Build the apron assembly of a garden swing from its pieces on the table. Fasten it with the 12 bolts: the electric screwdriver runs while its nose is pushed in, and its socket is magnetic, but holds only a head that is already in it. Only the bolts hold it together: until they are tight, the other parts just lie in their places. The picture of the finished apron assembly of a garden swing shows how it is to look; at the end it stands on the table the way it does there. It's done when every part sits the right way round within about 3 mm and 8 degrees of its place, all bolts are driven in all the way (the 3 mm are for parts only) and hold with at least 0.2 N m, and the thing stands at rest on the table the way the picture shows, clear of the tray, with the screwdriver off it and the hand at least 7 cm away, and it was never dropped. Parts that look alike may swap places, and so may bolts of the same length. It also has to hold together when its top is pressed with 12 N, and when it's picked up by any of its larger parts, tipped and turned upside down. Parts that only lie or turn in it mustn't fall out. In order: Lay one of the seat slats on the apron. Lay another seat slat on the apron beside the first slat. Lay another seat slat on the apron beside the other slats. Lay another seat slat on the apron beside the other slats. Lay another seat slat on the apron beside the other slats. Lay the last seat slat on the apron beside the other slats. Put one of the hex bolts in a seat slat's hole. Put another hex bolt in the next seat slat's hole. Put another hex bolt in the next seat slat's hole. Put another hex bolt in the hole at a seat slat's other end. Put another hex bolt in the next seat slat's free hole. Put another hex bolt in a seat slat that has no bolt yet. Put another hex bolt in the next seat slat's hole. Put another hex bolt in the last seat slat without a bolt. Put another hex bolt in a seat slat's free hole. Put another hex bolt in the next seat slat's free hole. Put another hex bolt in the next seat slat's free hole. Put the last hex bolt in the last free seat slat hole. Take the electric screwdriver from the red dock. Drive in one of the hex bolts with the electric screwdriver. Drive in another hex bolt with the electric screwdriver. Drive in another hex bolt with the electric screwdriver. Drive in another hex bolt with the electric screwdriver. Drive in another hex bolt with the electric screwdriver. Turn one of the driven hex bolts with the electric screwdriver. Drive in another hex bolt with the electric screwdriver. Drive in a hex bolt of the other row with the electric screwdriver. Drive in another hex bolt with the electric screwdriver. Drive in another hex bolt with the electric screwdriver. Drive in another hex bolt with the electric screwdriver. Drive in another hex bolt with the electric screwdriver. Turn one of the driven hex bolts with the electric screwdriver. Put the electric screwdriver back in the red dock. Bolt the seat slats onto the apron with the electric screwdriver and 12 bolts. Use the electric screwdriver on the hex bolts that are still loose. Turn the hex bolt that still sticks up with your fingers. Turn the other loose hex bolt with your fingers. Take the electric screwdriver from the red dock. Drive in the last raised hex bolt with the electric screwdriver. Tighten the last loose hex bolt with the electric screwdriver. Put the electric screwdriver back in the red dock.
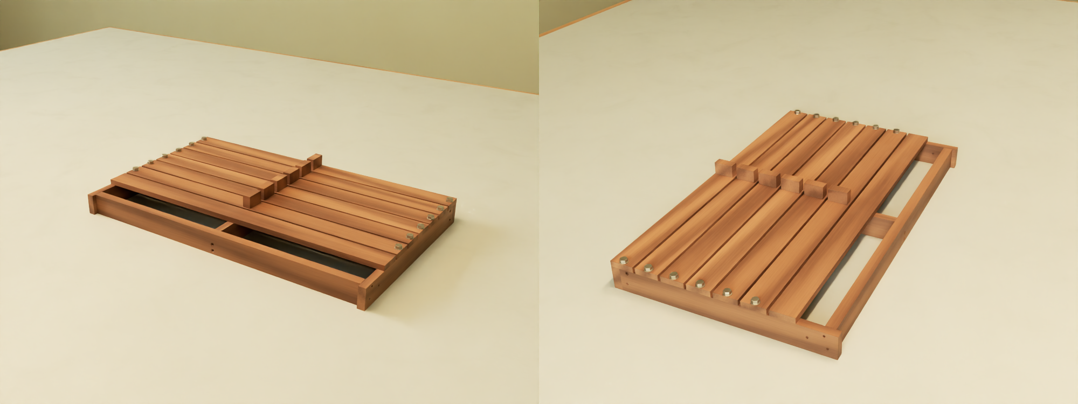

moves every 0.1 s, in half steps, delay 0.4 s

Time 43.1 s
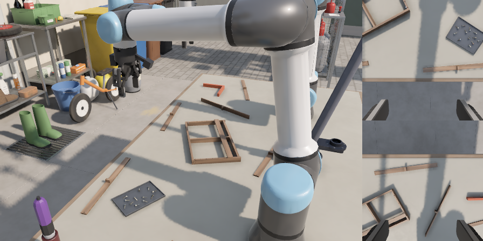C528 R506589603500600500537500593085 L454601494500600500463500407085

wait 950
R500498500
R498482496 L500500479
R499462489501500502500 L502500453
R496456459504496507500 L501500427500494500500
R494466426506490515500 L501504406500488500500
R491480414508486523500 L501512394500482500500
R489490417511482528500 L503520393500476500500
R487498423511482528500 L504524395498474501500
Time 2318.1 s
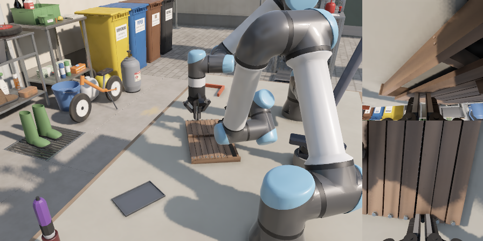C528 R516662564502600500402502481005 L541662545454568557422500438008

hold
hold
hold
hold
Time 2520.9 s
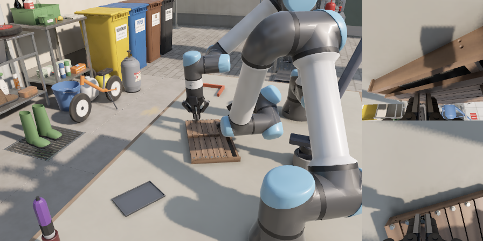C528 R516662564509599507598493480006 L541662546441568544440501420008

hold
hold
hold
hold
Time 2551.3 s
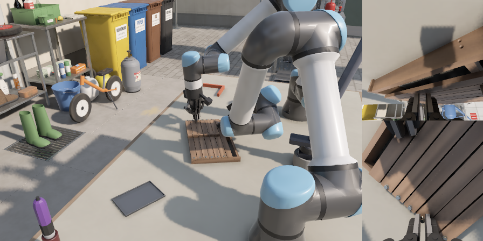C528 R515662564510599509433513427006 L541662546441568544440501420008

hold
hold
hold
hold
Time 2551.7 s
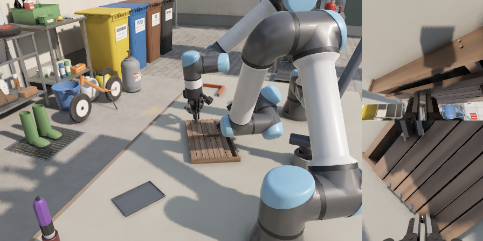C528 R515662564510599509435513425006 L541662546441568544440501420008

hold
hold
hold
hold
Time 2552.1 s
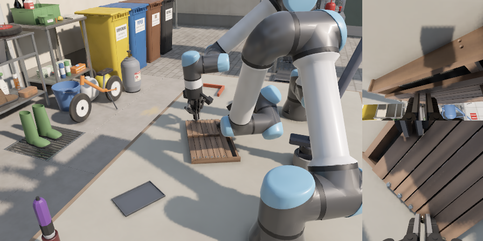C528 R515662564510599509435513425006 L541662546441568544440501420008

hold
hold
hold
hold
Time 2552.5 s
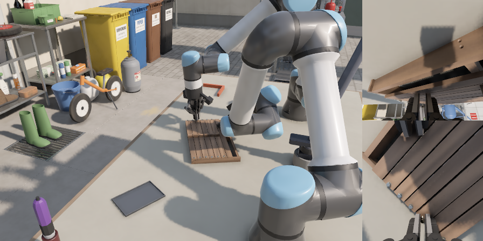C528 R515662564510599509435513425006 L541662546441568544440501420008

hold
hold
hold
hold
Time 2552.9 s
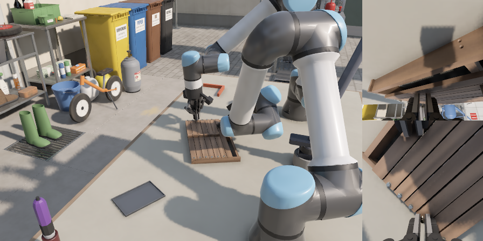C528 R515662564510599509435513425006 L541662546441568544440501420008

hold
hold
hold
hold
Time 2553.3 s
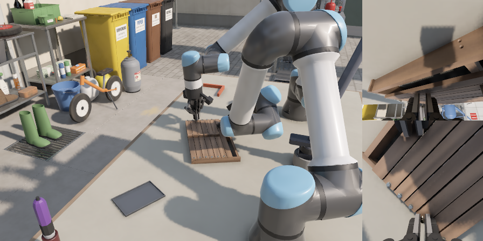C528 R515662564510599509435513425006 L541662546441568544440501420008

hold
hold
hold
hold
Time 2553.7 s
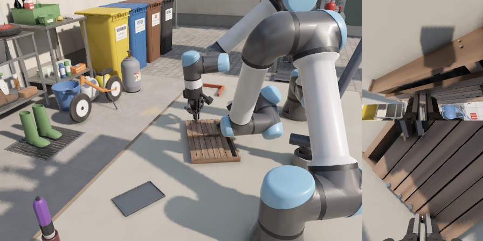C528 R515662564510599509435513425006 L541662546441568544440501420008

hold
hold
hold
hold
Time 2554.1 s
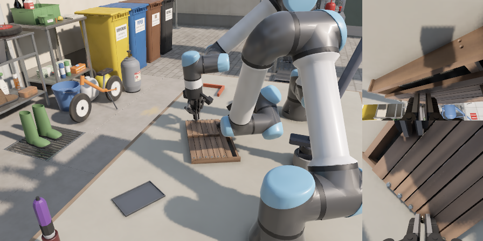C528 R515662564510599509435513425006 L541662546441568544440501420008

hold
hold
hold
hold
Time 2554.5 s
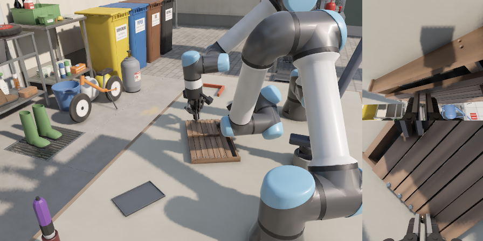C528 R515662564510599509435513425006 L541662546441568544440501420008

hold
hold
hold
hold
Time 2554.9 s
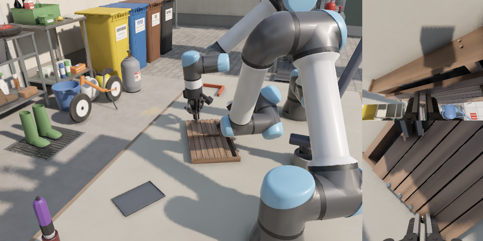C528 R515662564510599509435513425006 L541662546441568544440501420008

hold
hold
hold
hold
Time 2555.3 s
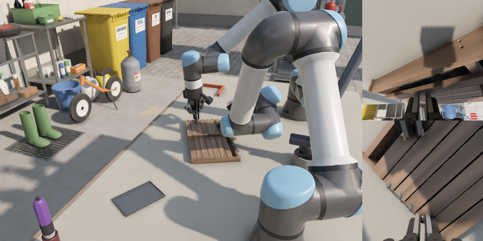C528 R515662564510599509435513425006 L541662546441568544440501420008

hold
hold
hold
hold
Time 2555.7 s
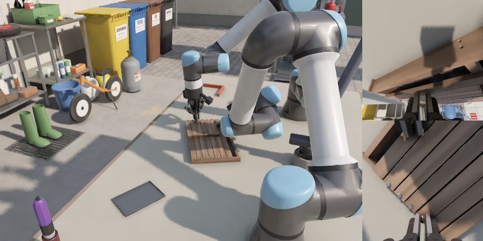C528 R515662564510599509435513425006 L541662546441568544440501420008

hold
hold
hold
hold
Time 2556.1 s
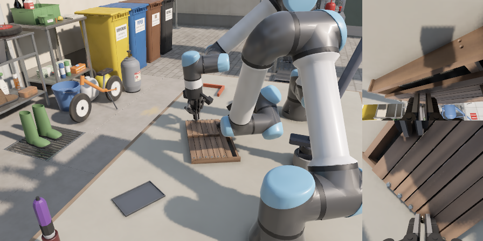C528 R515662564510599509435513425006 L541662546441568544440501420008

hold
hold
hold
hold
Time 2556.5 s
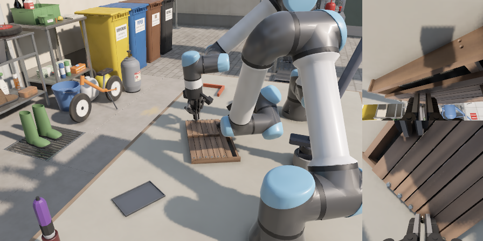C528 R515662564510599509435513425006 L541662546441568544440501420008

hold
hold
hold
hold
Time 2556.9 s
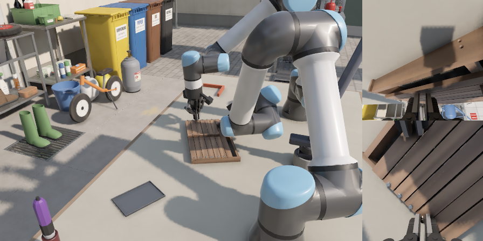C528 R515662564510599509435513425006 L541662546441568544440501420008

hold
hold
hold
hold
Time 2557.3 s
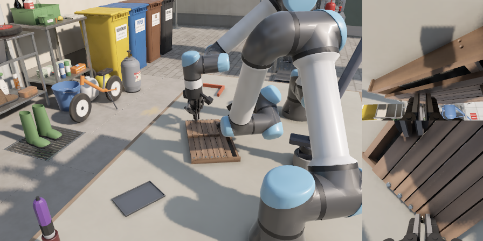C528 R515662564510599509435513425006 L541662546441568544440501420008

hold
hold
hold
hold
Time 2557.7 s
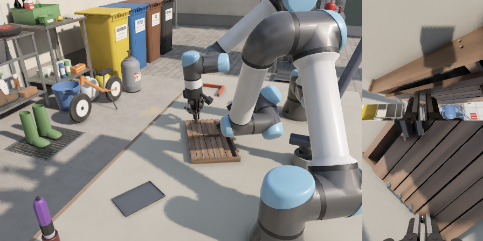C528 R515662564510599509435513425006 L541662546441568544440501420008

hold
hold
hold
hold
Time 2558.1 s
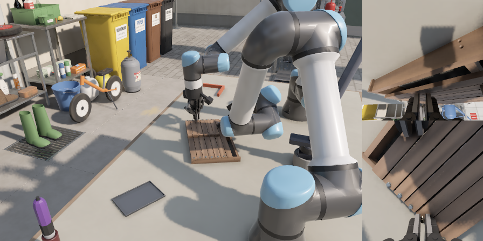C528 R515662564510599509435513425006 L541662546441568544440501420008

hold
hold
hold
hold
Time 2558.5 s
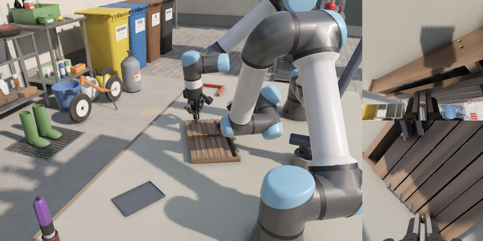C528 R515662564510599509435513425006 L541662546441568544440501420008

hold
hold
hold
hold
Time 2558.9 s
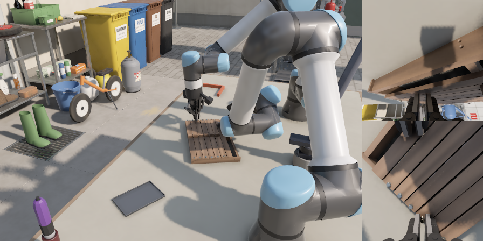C528 R515662564510599509435513425006 L541662546441568544440501420008

hold
hold
hold
hold
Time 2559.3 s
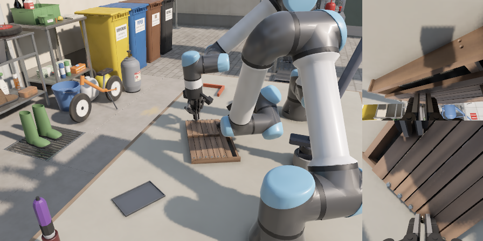C528 R515662564510599509435513425006 L541662546441568544440501420008

hold
hold
hold
hold
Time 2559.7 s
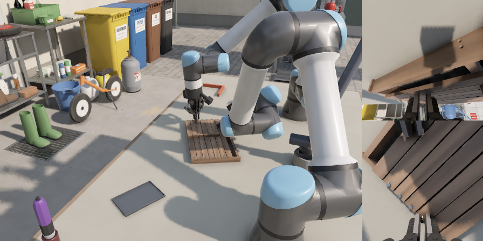C528 R515662564510599509435513425006 L541662546441568544440501420008

hold
hold
hold
hold
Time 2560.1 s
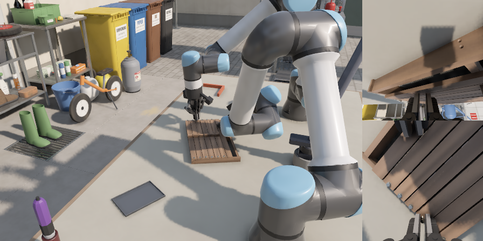C528 R515662564510599509435513425006 L541662546441568544440501420008

hold
hold
hold
hold
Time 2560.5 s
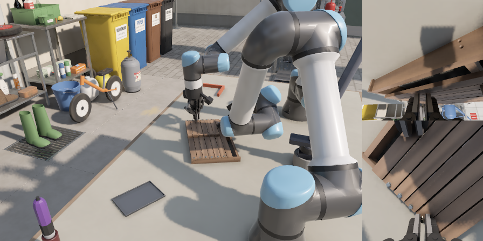C528 R515662564510599509435513425006 L541662546441568544440501420008

hold
hold
hold
hold
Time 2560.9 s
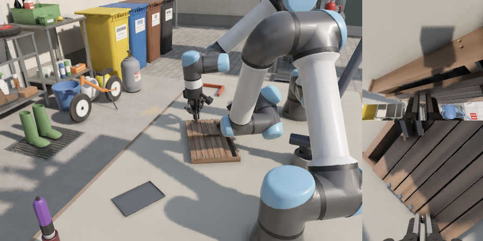C528 R515662564510599509435513425006 L541662546441568544440501420008

hold
hold
hold
hold
